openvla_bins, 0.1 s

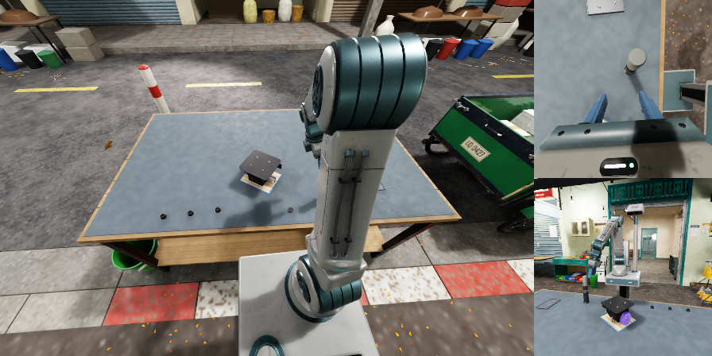R 207 -72 714, 29 58 76, 13 77 -63, 58. Base. Camera 758, 0 -62 -78

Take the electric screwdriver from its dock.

139 130 125 127 119 133 144 128 128 128
